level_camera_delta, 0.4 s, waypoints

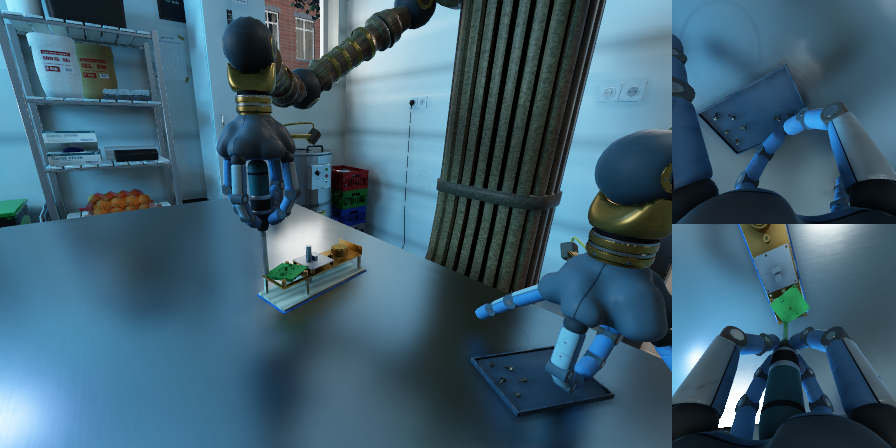R -137 171 555, 1 100 -1, -31 -1 -95, 26, tips 0 -22 176, 23 1 175, 1 24 176, -23 0 176. L 328 326 329, 0 100 0, 87 0 49, 7, tips 0 14 163, 146 0 157, 0 -13 163, -146 0 157. Base. Camera 345, 0 32 95, 100 -1 0

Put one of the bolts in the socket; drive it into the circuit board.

R498505507502501501485t500521486i469500479m498464474r534499476 L500500501500500500501t500500500i500500499m500500500r500500500 B500500500
